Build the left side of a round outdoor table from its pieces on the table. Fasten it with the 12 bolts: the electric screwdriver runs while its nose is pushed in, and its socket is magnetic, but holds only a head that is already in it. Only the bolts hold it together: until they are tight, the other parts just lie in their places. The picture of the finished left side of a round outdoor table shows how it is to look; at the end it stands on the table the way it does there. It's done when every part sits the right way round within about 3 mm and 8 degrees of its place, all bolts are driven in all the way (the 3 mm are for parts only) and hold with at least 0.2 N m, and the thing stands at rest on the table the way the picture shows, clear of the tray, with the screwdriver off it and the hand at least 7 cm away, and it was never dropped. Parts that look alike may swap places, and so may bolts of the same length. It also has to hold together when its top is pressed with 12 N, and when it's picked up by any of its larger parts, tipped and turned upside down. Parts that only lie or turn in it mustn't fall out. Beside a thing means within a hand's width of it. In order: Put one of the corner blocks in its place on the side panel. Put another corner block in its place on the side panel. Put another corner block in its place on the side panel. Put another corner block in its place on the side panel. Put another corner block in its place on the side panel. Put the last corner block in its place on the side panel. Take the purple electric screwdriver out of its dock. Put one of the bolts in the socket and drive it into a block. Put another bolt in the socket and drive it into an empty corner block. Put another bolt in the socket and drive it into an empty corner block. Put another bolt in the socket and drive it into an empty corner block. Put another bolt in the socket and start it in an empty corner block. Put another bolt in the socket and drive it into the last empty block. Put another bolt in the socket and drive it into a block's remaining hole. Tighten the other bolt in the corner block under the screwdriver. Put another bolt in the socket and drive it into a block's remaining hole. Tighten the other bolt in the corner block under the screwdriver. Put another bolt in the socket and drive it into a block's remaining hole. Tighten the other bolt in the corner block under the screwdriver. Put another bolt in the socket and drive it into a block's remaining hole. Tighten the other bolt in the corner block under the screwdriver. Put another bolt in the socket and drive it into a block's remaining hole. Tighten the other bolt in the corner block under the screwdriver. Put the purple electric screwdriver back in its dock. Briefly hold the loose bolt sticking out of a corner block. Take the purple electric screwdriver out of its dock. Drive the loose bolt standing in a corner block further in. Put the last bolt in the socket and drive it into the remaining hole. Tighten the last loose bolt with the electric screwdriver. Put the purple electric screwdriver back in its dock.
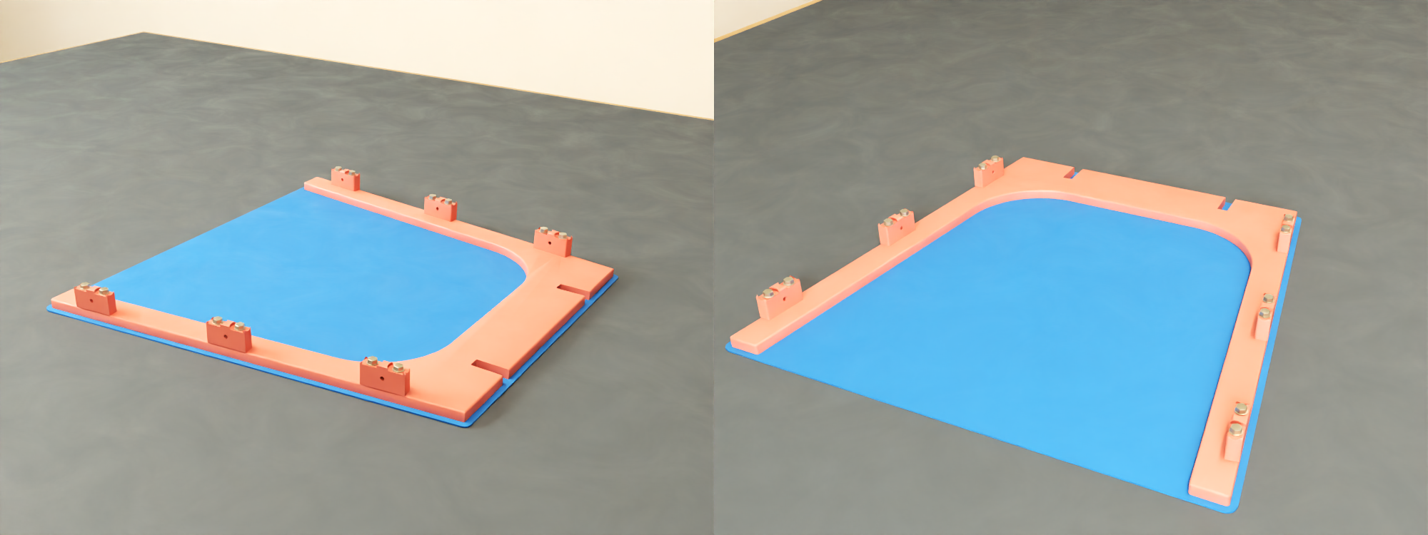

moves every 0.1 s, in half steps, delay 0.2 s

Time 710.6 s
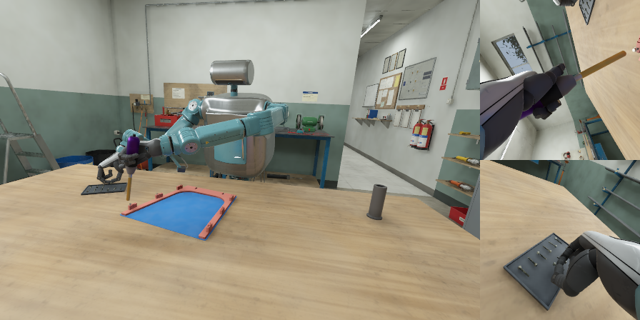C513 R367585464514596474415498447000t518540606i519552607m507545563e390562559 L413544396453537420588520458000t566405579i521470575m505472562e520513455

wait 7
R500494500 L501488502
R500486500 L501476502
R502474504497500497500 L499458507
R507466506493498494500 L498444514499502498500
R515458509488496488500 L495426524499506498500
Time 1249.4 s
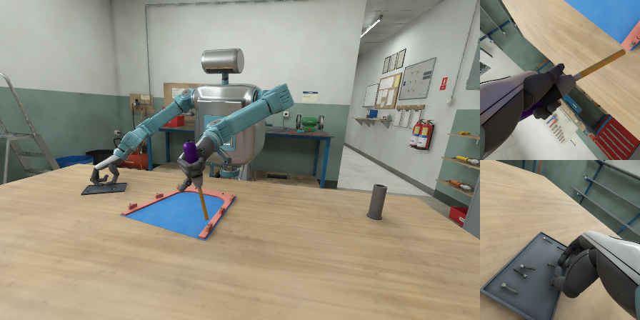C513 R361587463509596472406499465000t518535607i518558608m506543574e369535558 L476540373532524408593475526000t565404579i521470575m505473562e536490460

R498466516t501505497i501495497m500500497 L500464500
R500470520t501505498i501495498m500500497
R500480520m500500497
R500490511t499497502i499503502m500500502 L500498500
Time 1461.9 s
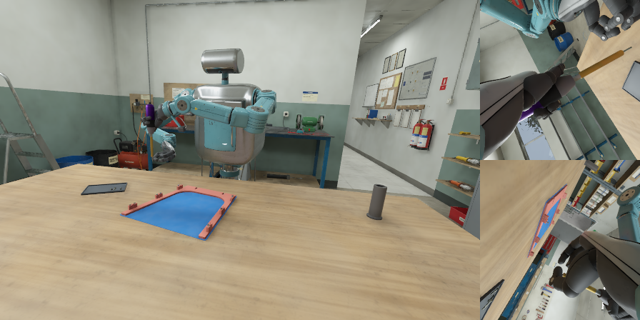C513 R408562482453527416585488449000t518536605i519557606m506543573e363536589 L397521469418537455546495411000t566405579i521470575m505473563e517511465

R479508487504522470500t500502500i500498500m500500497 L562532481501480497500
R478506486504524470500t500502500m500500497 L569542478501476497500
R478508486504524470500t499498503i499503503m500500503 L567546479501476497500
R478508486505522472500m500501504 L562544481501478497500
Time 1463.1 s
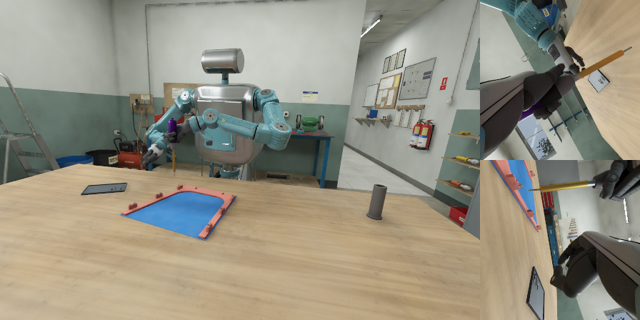C513 R394569474450568447527454416000t517537606i519557608m506544574e372546583 L423536461435537433570494429000t566405579i521470575m505473563e540526469

R475508483505522472500
R476508485504524470500
R476506486504524470500
R475508487505522472500
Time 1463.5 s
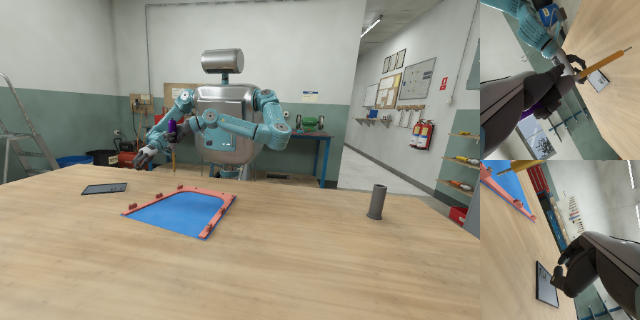C513 R389571471459580457502454411000t517537606i519557608m506544574e374547578 L423536461435537433570494429000t566405579i521470575m505473563e540527469

R476508486504522470500
R475506487504522470500
R475504487504524470500
R476504486503524472500
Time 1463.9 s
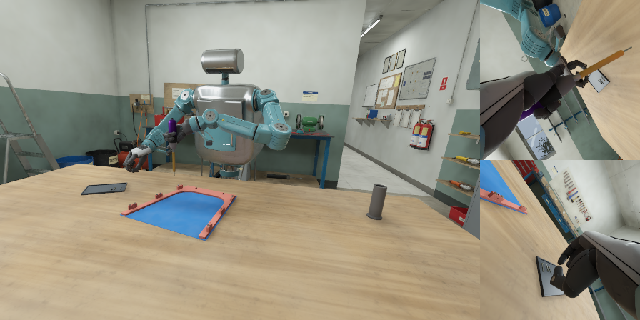C513 R384573468472590466477459412000t517537606i519557608m506544574e376548574 L423536461435537433570494429000t566405579i521470575m505473563e540527469

R477504484505522472500
R474504485504522470500
R475504487504522470500
R473508488505524472500e503494477
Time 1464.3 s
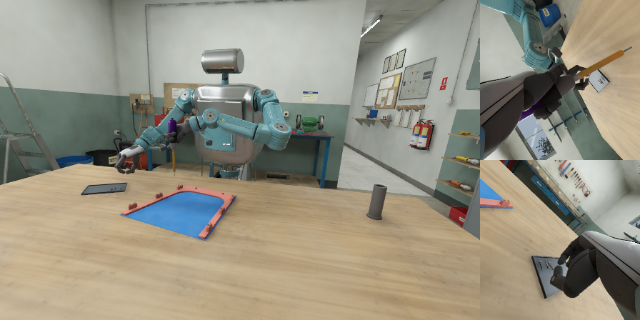C513 R380575466487595472454470417000t517537606i519557608m506544574e378549569 L423536461435537433570494429000t566405579i521470575m505473563e540527469

R474510485504524470500
R474512485502522471500
R476514486503522472500
R477514488505520476500
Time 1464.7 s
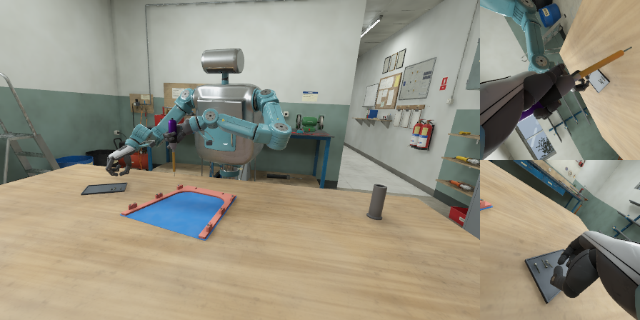C513 R375577463505597476435485426000t517537606i519557608m506544574e379548565 L423536461435537433570494429000t566405579i521470575m505473563e540527469

R483512490502516479500
R489510494501510487500
R492506497501506493500
hold
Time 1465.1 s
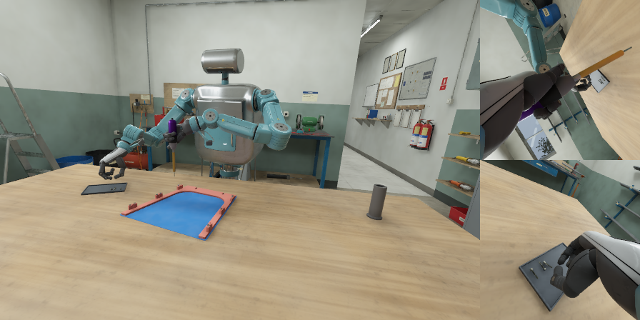C513 R371580461517596477425497434000t517537606i519557608m506544574e381548561 L423536461435537433570494429000t566405579i521470575m505473563e540527469

hold
R500500500500500500500
hold
hold
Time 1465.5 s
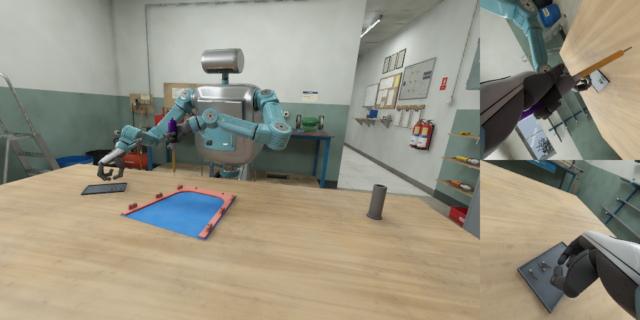C513 R371580460518596477424499435000t517537606i519557608m506544574e381548560 L423536461435537433570494429000t566405579i521470575m505473563e540527469

hold
hold
hold
hold
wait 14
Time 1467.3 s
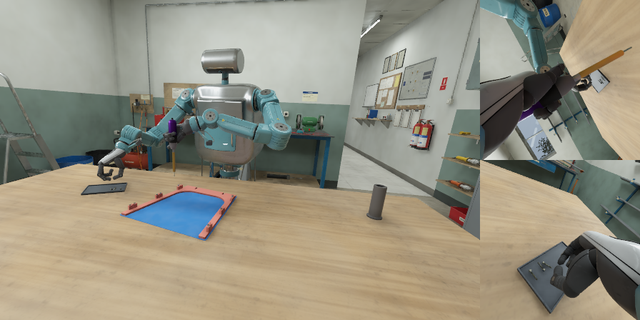C513 R371580460518596477424499435000t517537606i519557608m506544574e381548560 L423536461435537433570494429000t566405579i521470575m505473563e540527469

hold
hold
hold
hold
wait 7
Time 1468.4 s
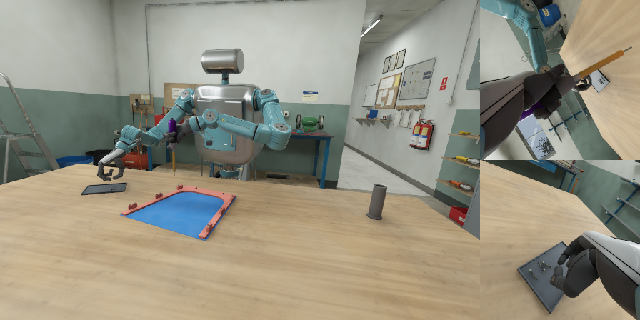C513 R371580460518596477424499435000t517537606i519557608m506544574e381548560 L423536461435537433570494429000t566405579i521470575m505473563e540527469

hold
hold
hold
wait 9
L502500499
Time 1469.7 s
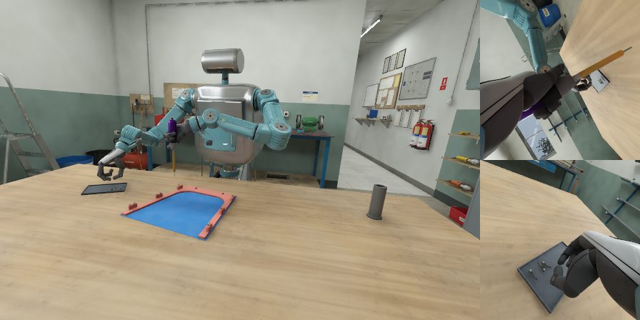C513 R371580460518596477424499435000t517537606i519557608m506544574e381548560 L423536461435537433570494429000t566405579i521470575m505473563e540527469

L507500497
L514502492
L522506486
L528508479
L531510477
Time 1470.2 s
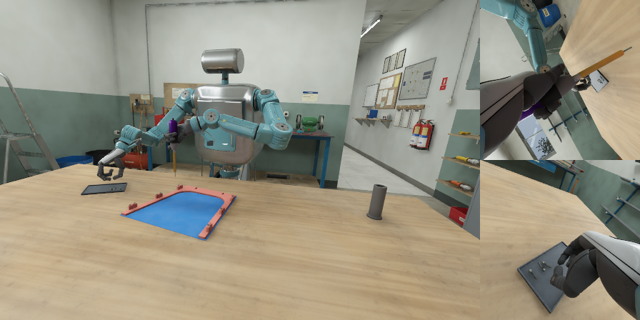C513 R371580460518596477424499435000t517537606i519557608m506544574e381548560 L425537460435537433570494429000t566405579i521470575m505473563e543526469

L528510479
L521512484
L513512490
L507510495
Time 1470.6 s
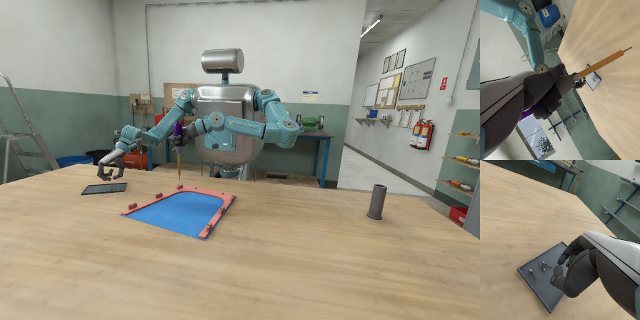C513 R371580460518596477424499435000t517537606i519557608m506544574e381548560 L431539455435537433570494429000t566405579i521470575m505473563e549524469

L502506499
hold
hold
hold
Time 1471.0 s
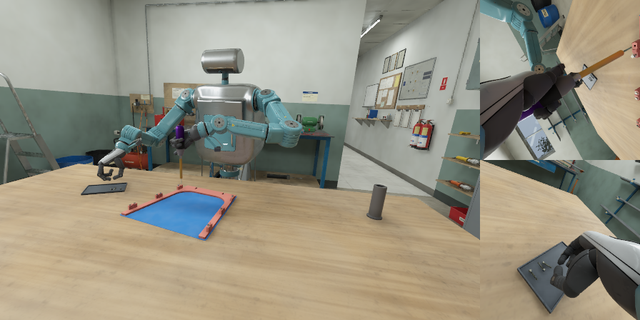C513 R371580460518596477424499435000t517537606i519557608m506544574e381548560 L432541454435537433570494429000t566405579i521470575m505473563e550524470

hold
hold
hold
hold
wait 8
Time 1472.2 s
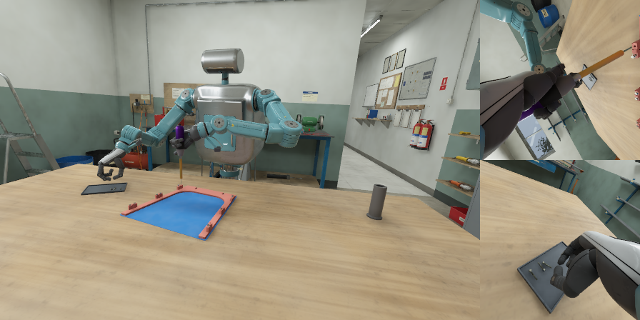C513 R371580460518596477424499435000t517537606i519557608m506544574e381548560 L432541454435537433570494429000t566405579i521470575m505473563e550524470

hold
hold
hold
hold
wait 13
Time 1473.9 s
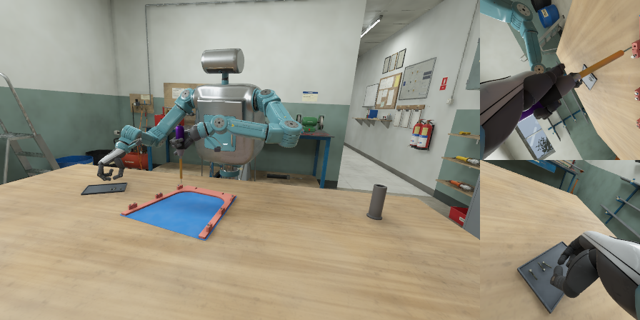C513 R371580460518596477424499435000t517537606i519557608m506544574e381548560 L432541454435537433570494429000t566405579i521470575m505473563e550524470

hold
hold
hold
hold
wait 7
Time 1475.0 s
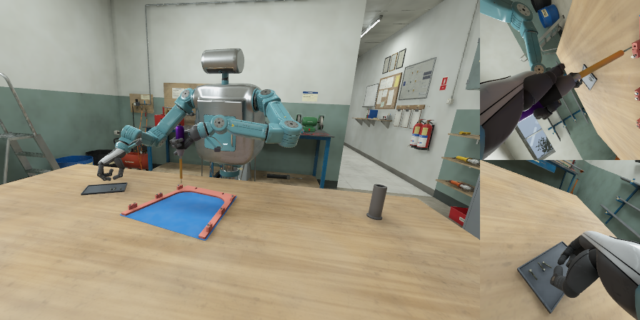C513 R371580460518596477424499435000t517537606i519557608m506544574e381548560 L432541454435537433570494429000t566405579i521470575m505473563e550524470

hold
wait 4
L500500500
L499504498
L499508498
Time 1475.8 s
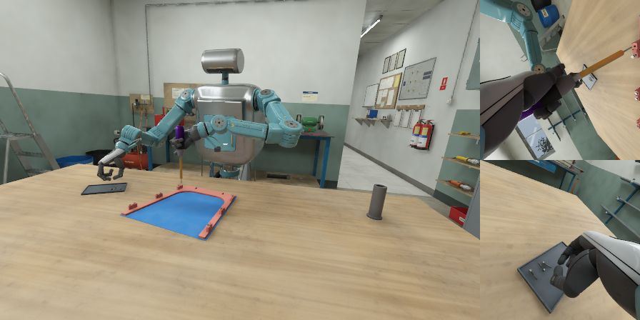C513 R371580460518596477424499435000t517537606i519557608m506544574e381548560 L432541454435537433570494429000t566405579i521470575m505473563e550524470

L501508497
L502504499
hold
L501500502
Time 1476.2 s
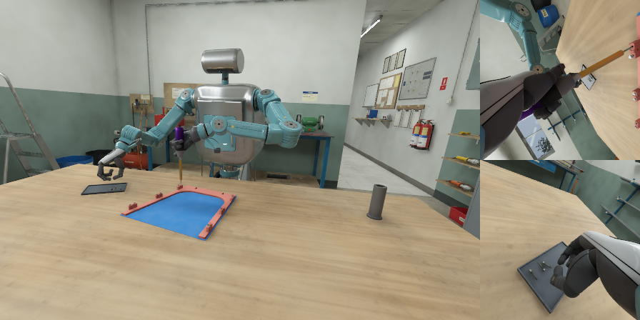C513 R371580460518596477424499435000t517537606i519557608m506544574e381548560 L432543454435537433570494429000t566405579i521470575m505473563e550524470

hold
L500500500
L500502500
hold
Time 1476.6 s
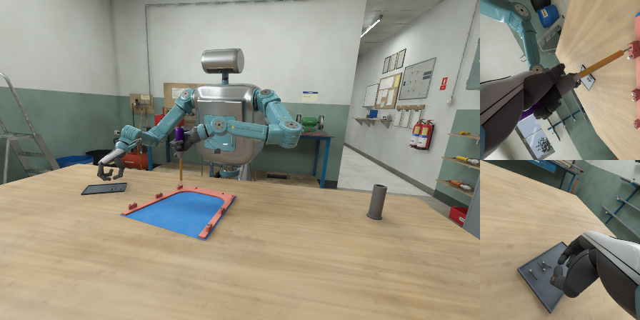C513 R371580460518596477424499435000t517537606i519557608m506544574e381548560 L432543454435537433570494429000t566405579i521470575m505473563e550524470

L500502500
hold
L500498500
hold
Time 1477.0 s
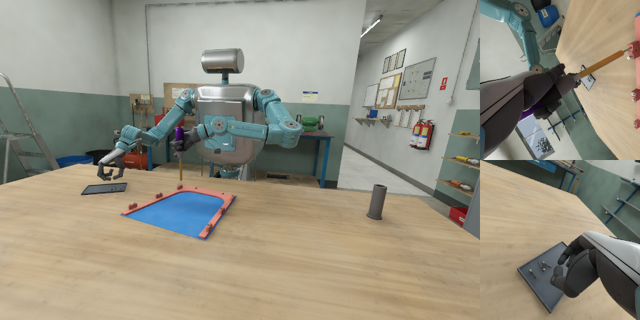C513 R371580460518596477424498435000t517537606i519557608m506544574e381547560 L432543454436538434570494429000t566405579i521470575m505473562e550524470

hold
hold
hold
hold
hold
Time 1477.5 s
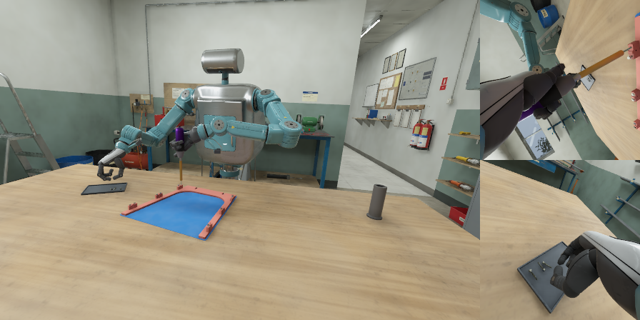C513 R371580460518596477424499435000t517537606i519557608m506544574e381548560 L432543454435538434570494429000t566405579i521470575m505473562e550524470

hold
hold
L500498500
L499496498
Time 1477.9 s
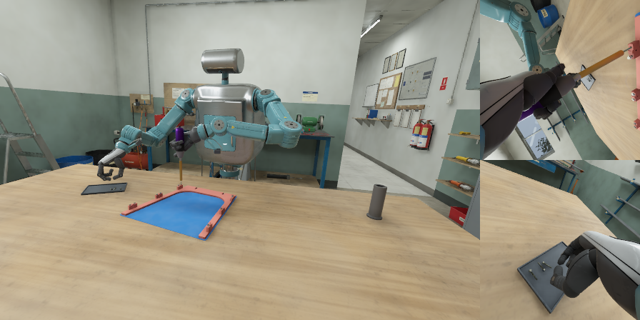C513 R371580460518596477424499435000t517537606i519557608m506544574e381548560 L432543454435537433570494429000t566405579i521470575m505473562e550524470

hold
L498498501
L499500503
hold
